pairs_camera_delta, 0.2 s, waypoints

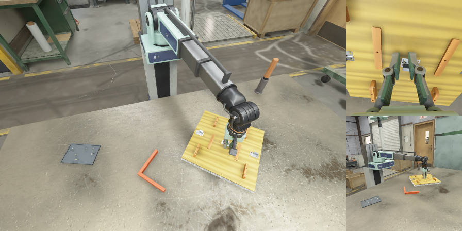R 249 135 707, 4 62 78, -96 -20 21, 15. Base. Camera 670, -1 -64 -77

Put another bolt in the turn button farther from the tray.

position x=+0 y=-2 z=-2 | base forward=+0 left=+0 turn_left=+0.0
